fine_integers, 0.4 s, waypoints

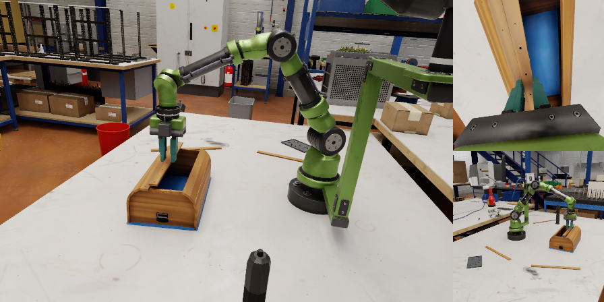R 454 110 136, -1 0 -100, -100 -10 1, 20. Camera 163 890 493, 14 -92 -37, -98 -18 7
45395,11030,13619,23276,-21062,-106,2041

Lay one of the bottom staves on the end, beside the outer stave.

45378,11099,13326,23307,-21035,-98,0
